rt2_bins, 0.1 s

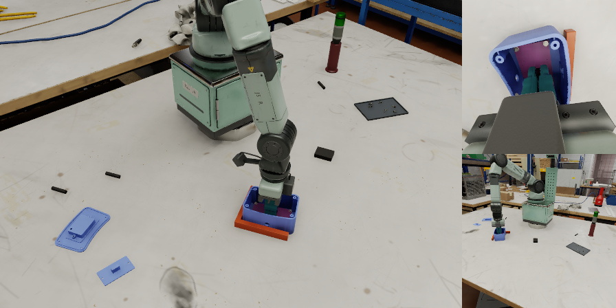R 382 -167 31, 0 1 -100, 57 -82 -1, 7. Camera 875 -688 816, -59 48 -65, 63 78 0

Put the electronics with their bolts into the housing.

0 128 128 127 128 128 128 255
